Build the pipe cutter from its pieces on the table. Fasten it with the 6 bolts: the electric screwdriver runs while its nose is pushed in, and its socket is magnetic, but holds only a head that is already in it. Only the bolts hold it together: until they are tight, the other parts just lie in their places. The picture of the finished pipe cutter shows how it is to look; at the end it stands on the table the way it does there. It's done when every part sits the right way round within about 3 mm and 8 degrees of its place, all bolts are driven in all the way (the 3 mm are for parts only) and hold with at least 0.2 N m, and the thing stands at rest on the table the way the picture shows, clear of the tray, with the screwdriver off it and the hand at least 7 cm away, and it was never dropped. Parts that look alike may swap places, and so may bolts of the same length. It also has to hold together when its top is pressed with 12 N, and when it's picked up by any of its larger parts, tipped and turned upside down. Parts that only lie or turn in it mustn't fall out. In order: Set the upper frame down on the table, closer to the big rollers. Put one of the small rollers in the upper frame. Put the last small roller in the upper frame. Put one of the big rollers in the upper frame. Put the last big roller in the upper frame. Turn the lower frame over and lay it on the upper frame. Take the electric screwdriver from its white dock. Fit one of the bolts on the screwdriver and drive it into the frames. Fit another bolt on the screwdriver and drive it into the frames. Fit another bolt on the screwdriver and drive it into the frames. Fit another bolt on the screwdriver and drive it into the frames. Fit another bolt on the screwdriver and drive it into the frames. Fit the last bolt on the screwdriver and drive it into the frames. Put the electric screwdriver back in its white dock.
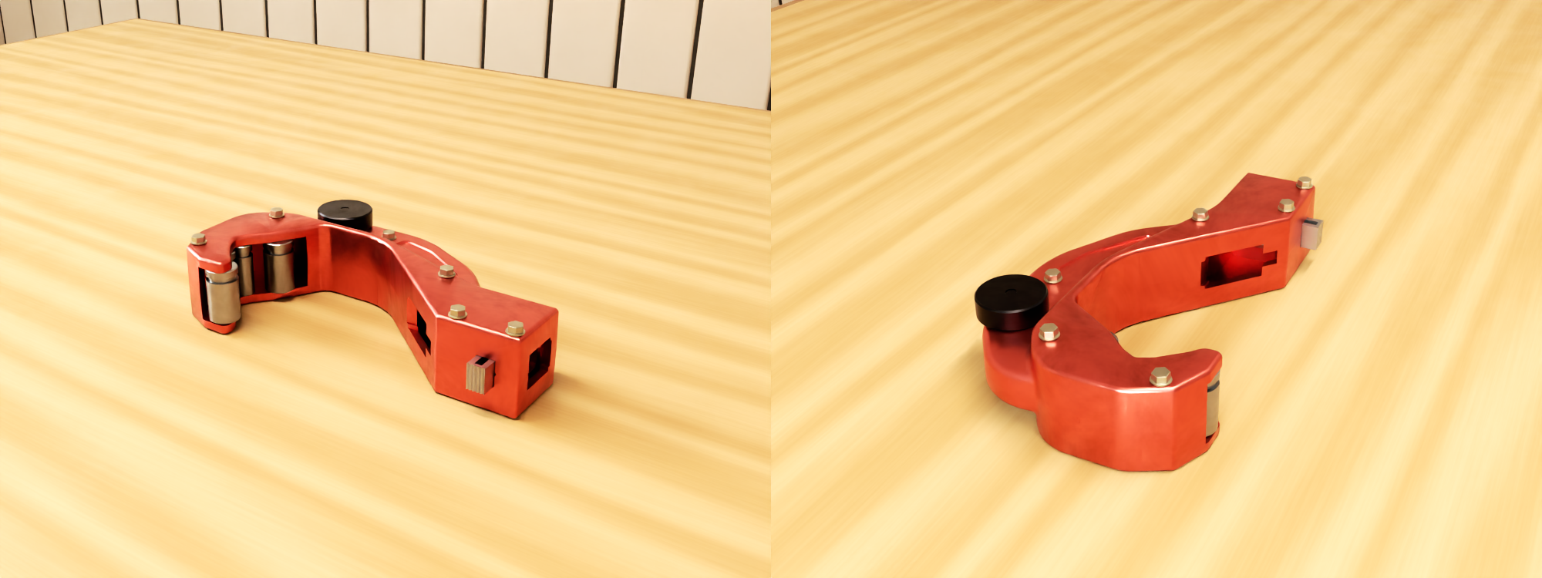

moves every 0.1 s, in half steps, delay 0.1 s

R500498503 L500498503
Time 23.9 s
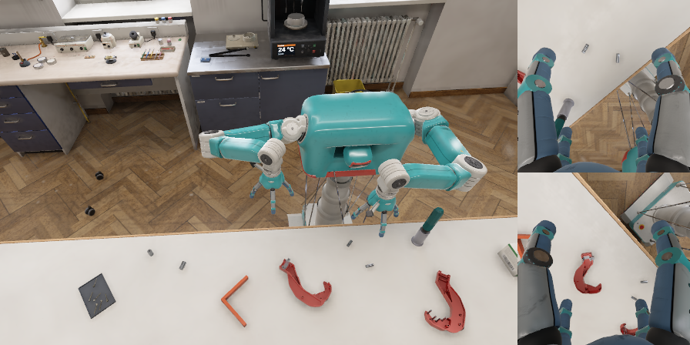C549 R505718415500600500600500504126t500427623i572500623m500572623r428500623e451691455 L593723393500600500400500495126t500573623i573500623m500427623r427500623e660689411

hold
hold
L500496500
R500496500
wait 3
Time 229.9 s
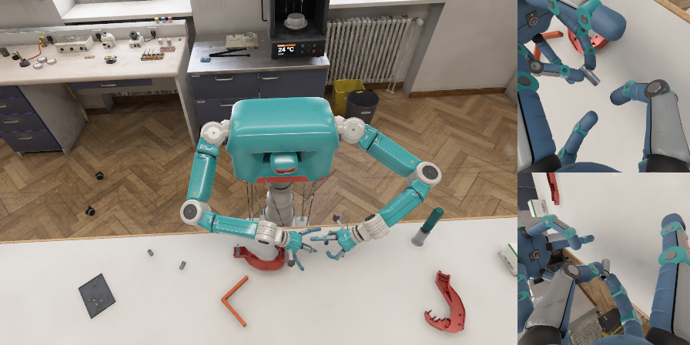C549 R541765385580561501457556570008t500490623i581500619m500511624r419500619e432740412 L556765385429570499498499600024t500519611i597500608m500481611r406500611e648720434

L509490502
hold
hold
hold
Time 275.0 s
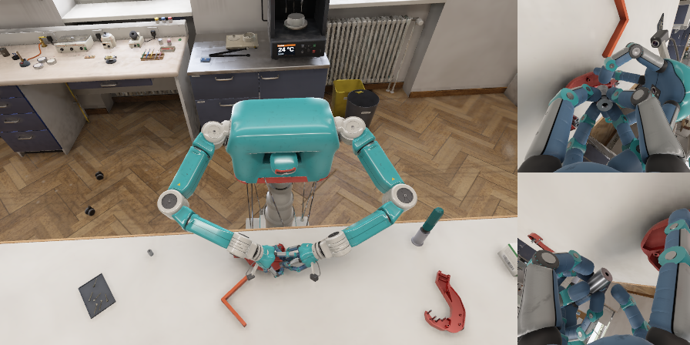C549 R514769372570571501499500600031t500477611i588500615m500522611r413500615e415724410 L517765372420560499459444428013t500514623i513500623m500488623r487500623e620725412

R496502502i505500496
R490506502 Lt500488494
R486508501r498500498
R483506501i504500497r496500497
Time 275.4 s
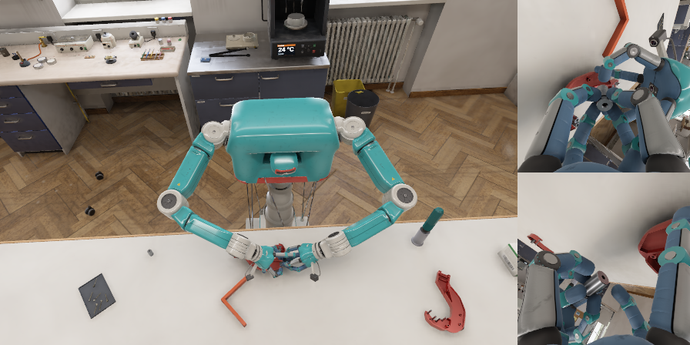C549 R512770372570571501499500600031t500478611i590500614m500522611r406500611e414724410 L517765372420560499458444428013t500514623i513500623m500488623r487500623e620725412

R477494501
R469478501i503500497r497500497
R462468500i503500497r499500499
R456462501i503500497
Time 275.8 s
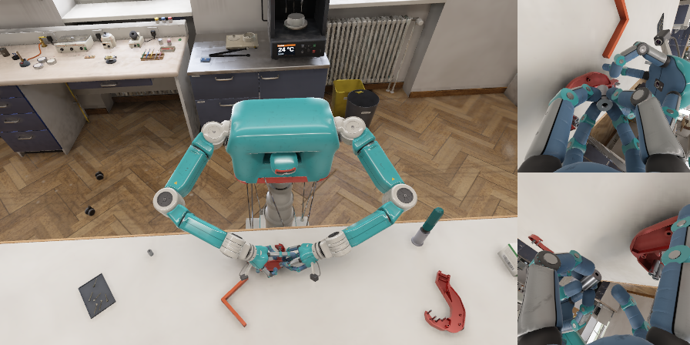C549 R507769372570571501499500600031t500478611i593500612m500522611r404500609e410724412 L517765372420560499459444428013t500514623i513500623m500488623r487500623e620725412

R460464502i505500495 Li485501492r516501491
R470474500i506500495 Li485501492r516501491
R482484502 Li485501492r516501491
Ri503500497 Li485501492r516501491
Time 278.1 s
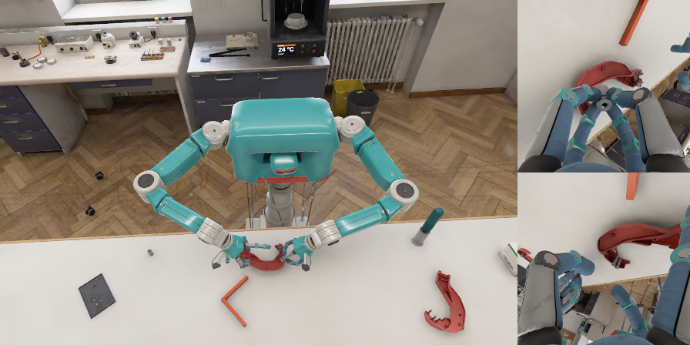C549 R481759376553585500500500600031t500478611i596500608m500522611r404500608e394707420 L517765378442581500432451445013t500514623i513500623m500488623r487500623e614712406

R418494531499498537500 L476510535486530453500i485501492m499517491r516501491
R419494529500498535500 L476510532489532452500i485501492m499517491r516501491
R421494528500500535500 L479512529493534451500i485501492m499517491r516501491
R423492528500500535500 L481512526495530455500i485501492m499517491r516501491
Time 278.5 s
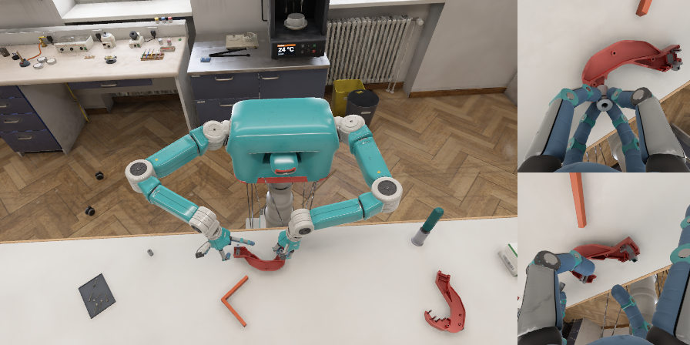C549 R462759383528596500499500600031t500478611i596500608m500522611r404500608e389699425 L513769386474597499409475468013t500514623i513500623m500488624r487500623e596702400

R430492526500500533500 L483518522496522469500i486501492m499517491r516501491
R444494522500500527500 L485522519498514482500i486501492m499517491r516501491
R461494516499500518500 L492522512i486501492m499517491r516501491
R474494511501500511500 L496518507i486501492r516501490
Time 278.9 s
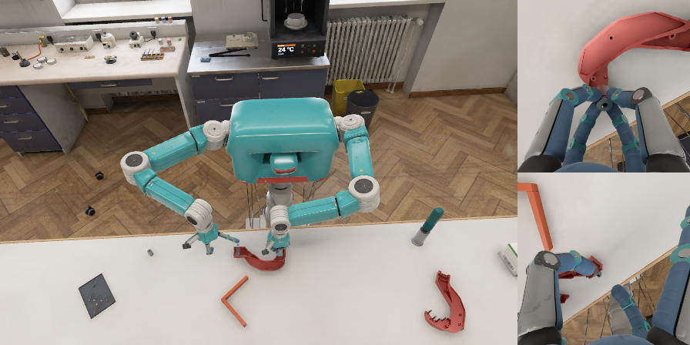C549 R447758388505600500499500600031t500478611i596500608m500522611r404500608e385694429 L510773390499600499401498485012t500514623i513500622m500488624r487500623e579700400

R486496506 L499508504i486501492r516501490
Li486501492m499517491r516501491
Li485501492r516501491
Li486501492r516501491
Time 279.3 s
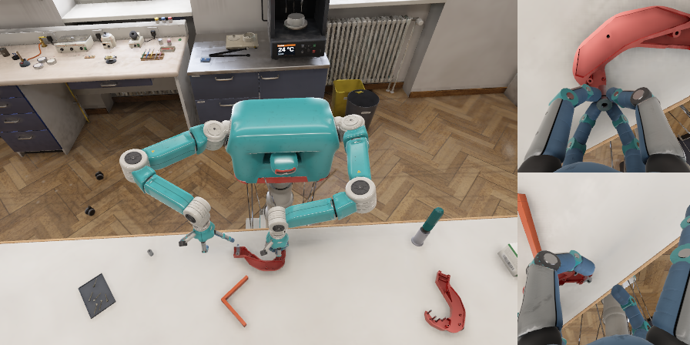C549 R443758389500600500499500600031t500478611i596500608m500522611r404500608e384693431 L509776391499600499401499486012t500514623i513500622m500488624r488500623e578702400

Li486501492m499517490r516501491
Li486501492m499517490r516501491
Li486501492m499517490r516501491
Li486501492m499517491r516501491
Li486501492m499516491r516501491
Li486501492m499516491r516501491
Li486501492m499517491r515501491
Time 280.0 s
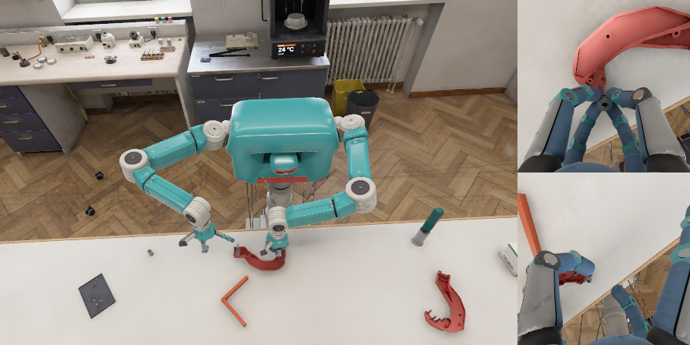C549 R443758389500600500499500600031t500478611i596500608m500522611r404500608e384693431 L509776391499600499401499486012t500514623i513500622m500488623r488500623e578702400

Lt500488493i486501492m499517491r515501491
Li486501492m499517491r515501491
Li486501492r516501491
Li486501492m499517490r516501491
Li486501492m499517490r515501491
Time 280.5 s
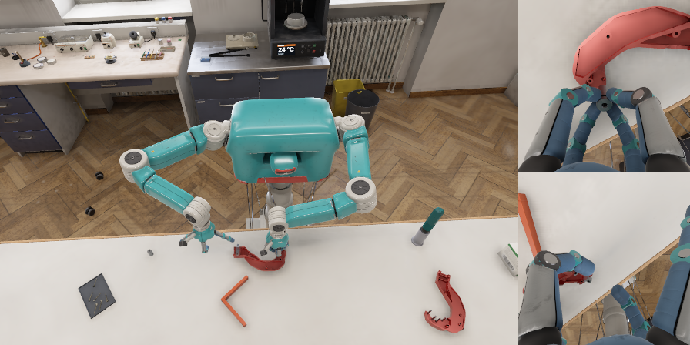C549 R443758389500600500499500600031t500478611i596500608m500522611r404500608e384693431 L509776391499600499401499486012t500513623i513500622m500488624r487500623e578702400

Li486501492m499517490r515501492
Li486501492m499517491r515501492
Li486501492m499517491r515501492
Li486501493m499517491r516501492
Li486501492m499517490r516501491
Li486501492m499517490r516501491
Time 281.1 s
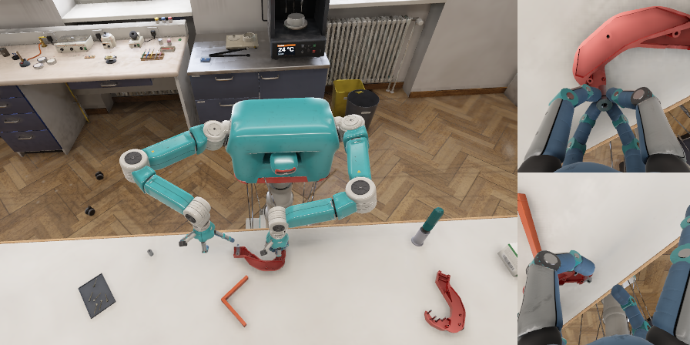C549 R443758389500600500499500600031t500478611i596500608m500522611r404500608e384693431 L509776391499600499401499486012t500514623i513500622m500488624r487500623e578702400

Li486501492m499517490r516501491
Li486501492m499517490r516501491
Li486501492m499517490r516501491
Li486501492m499517490r516501491
Li486501492m499517490r516501491
Li486501492m499517490r516501491
Li486501492m499517490r516501491
Li486501492m499517490r516501491
Li486501492m499517490r516501491
Li486501492m499517490r516501491
Li486501492m499517490r516501491
Li486501492m499517490r516501491
Li486501492m499517490r516501491
Li486501492m499517490r516501491
Li486501492m499517490r516501491
Li486501492m499517490r516501491
Li486502492m499517490r516501491
Li486502492m499517490r516502491
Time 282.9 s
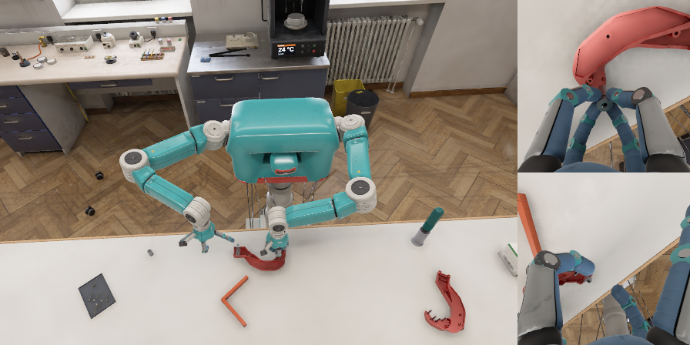C549 R443758389500600500499500600031t500478611i596500608m500522611r404500608e384693431 L509776391499600499401499486012t500514623i513500622m500488623r487500623e578702400

Li486502492m499517490r516502491
Li486502492m499517490r516502491
Li486502492m499517490r516502491
L501502501506500503500i486502492m499517490r516502491
L503512500513500506500i486502492m499517490r516502491
L503520500513500506500i486502492m499517490r516502491
L503522500i486502492m499517490r516502491
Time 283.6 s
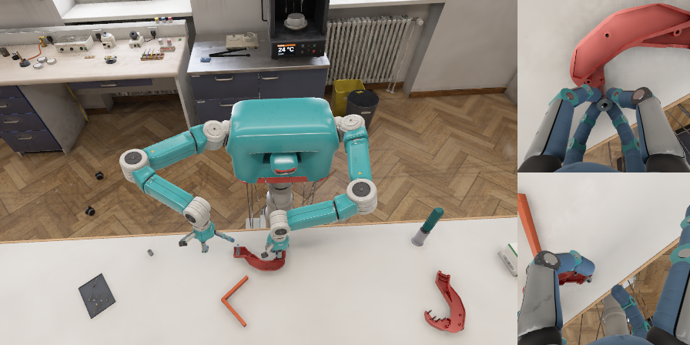C549 R443758389500600500499500600031t500478611i596500608m500522611r404500608e384693431 L510778391496600505401497486012t500514623i513500622m500488623r487500623e579704400

L500524503i486502492m499517490r516502491
L500522503i486502492m499517490r516502491
L501518501i486502492m499517490r516502491
L501512501i486502492m499517490r516502491
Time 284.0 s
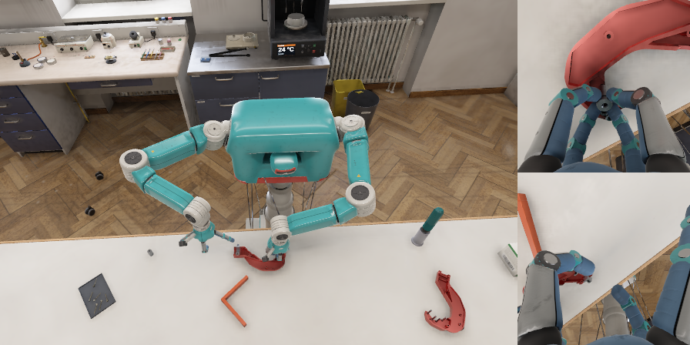C549 R443758389500600500499500600031t500478611i596500608m500522611r404500608e384693431 L510784391496600507401497486012t500514623i513500622m500488623r487500623e579708401

L500504500i486502492m499517490r516502491
Li486502492m499517490r516502491
Li486502492m499517490r516502491
L500496503i486502492m499517490r516502491
Li486502492m499517490r516502491
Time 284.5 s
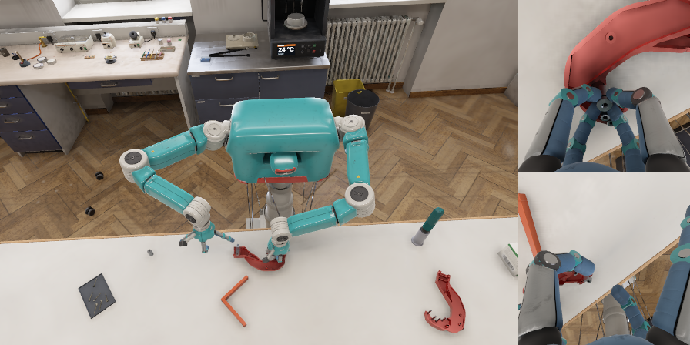C549 R443758389500600500499500600031t500478611i596500608m500522611r404500608e384693431 L510786391496600507401497486012t500514623i513500622m500488623r487500623e579710401

Li486502492m499517490r516502491
Li486502492m499517490r516502491
Li486502492m499517490r516502491
Li486502492m499517490r516502491
Li486502492m499517490r516502491
L500498500i486502492m499517490r516502491
L500500500i486502492m499517490r516502491
L499500501i486502492m499517490r516502491
L499500501i486502492m499517490r516502491
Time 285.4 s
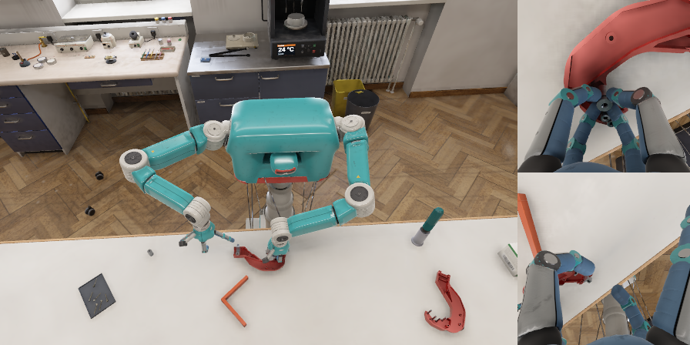C549 R443758389500600500499500600031t500478611i596500608m500522611r404500608e384693431 L510786391496600506401497486012t500514623i513500622m500488623r487500623e579710401

L500498503i486502492m499517490r516502491
L500498503i486502492m499517490r516502491
Li486502493m499517491r516502491
Li486502493m499517491r516502491
Li486502493m499517491r516502491
Li486502492m499517490r516502491
Li486502492m499517490r516502491
Li486502492m499517490r516502491
Li486502492m499517490r516502491
Li486502493m499517491r516502491
Li486502493m499517491r516502491
Li486502493m499517491r516502491
Li486502492m499517490r516502491
Li486502492m499517490r516502491
Lt500492496i490502495m499512494r511502494
Lt500498499i497500499m500504499r503500499
Lt500501500i501500500m500499500r499500500
Lt500502500i502500500m500498500r498500500
Lt500503500i503500500m500497500r497500500
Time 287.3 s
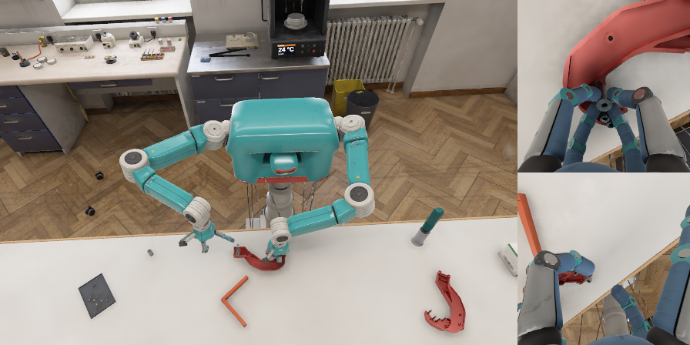C549 R443758389500600500499500600031t500478611i596500608m500522611r404500608e384693431 L510786391496600506401497486015t500515623i515500623m500486624r486500623e579710401

hold
Li502500500m500498500
Li501500500m500497499r498500500
hold
Li501500500
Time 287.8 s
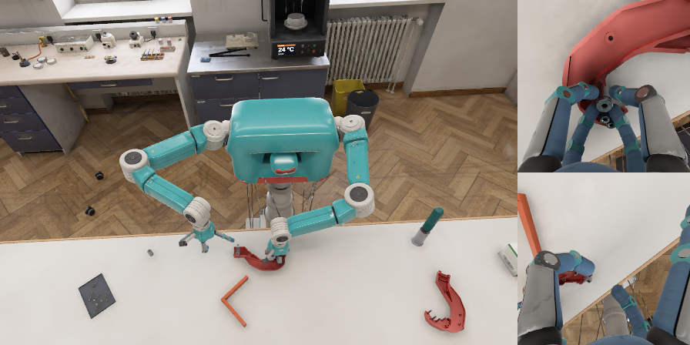C549 R443758389500600500499500600031t500478611i596500608m500522611r404500608e384693431 L510787391496600506401497486020t500518623i517500623m500484624r483500623e579710401

Lr499500500
hold
hold
hold
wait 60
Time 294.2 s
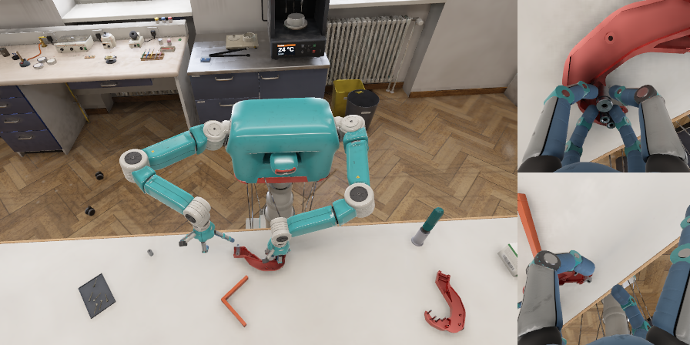C549 R443758389500600500499500600031t500478611i596500608m500522611r404500608e384693431 L510787391496600506401497486022t500518623i518500623m500482623r482500623e579710401

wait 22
R492498503500502500500 L499488501
R478500504500508500500 L499476501
R458506505500514500500e482488529 L500464500
R439512507500520500500 L500454500e504468496
R423514508500526500500 L507450501
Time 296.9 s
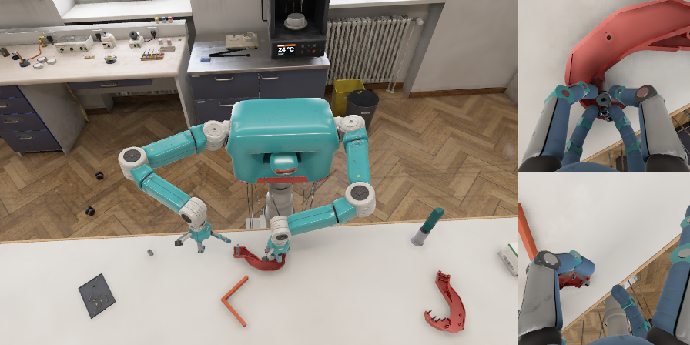C549 R438759390500600500505500600031t500478611i596500608m500522611r404500608e382692434 L509783391496600506401497486022t500518623i518500623m500482623r482500623e579708400

R411516508499530501500 L516448501
R407518510499532501500 L538456502
R404516510500532500500 L567466501499500499500
R403516512500532500500 L588476501
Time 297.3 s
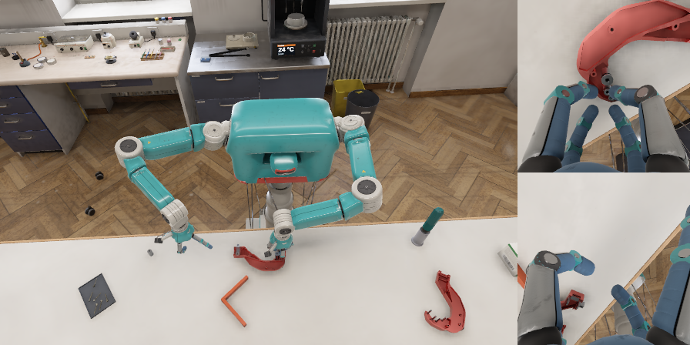C549 R420763391499600500526500596031t500478611i596500608m500522611r404500608e376689446 L514773391496600506401497486022t500518623i518500623m500482623r482500623e585701400

R400518512500532500500 L594478504499500499500
R400518512500530500500 L594478507499500499500
R399516511500530500500 L595478505497500497500
R404514510499530501500 L594480504
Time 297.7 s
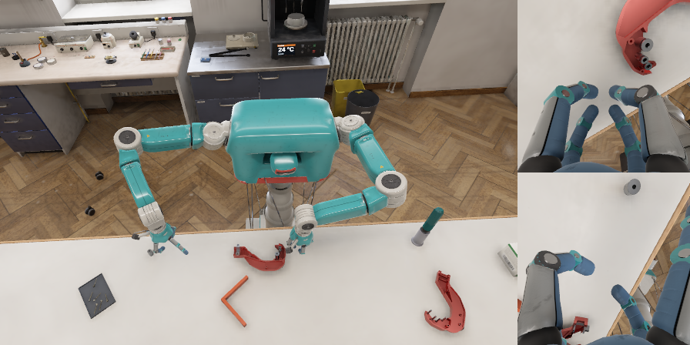C549 R398768394500600500548500588031t500478611i596500608m500522611r404500608e373687456 L533768391496600504401497486022t500518623i518500623m500482623r482500623e604696402

R417514511499528501500 L591480501499500499500
R435510512500522500500 L588482501499500499500
R454508506500516500500 L588482501497500497500
R473502503 L588482501
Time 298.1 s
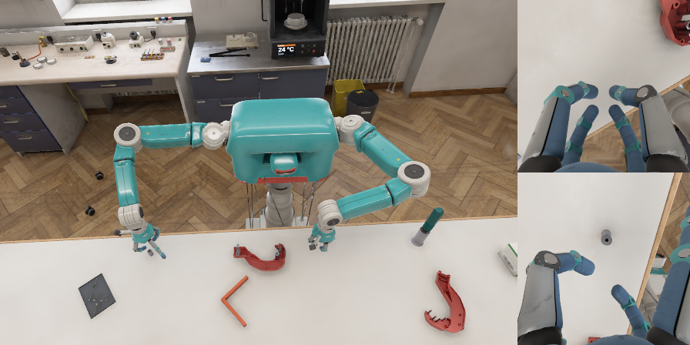C549 R380772396500600500565500576031t500478611i596500608m500522611r404500608e372687461 L553765391497600503401498486022t500518623i518500623m500482623r482500623e622692408

L589480500e565476548
R499496501 L592480500499500499500
L592482500497500497500
L586484500
